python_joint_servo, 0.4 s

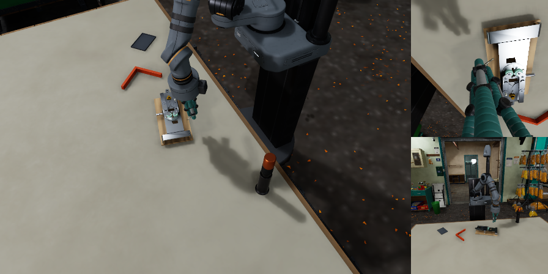R joints 13 -50 36 113 -6 44 -88, 450 166 102, -13 -3 -99, 94 32 -13, 9. Torso joints 748. Base. Camera 740 888 1025, -25 -53 -81, -90 44 -2
arm.servo_j([0.222, -0.867, 0.625, 1.979, -0.107, 0.769, -1.530])
arm.gripper.move(0.009)
torso.move(0.748)
base.move(0.000, 0.000, 0.000)

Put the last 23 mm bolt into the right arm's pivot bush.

arm.servo_j([0.377, -0.883, 0.590, 2.050, 0.187, 0.529, -1.442])
arm.gripper.move(0.000)
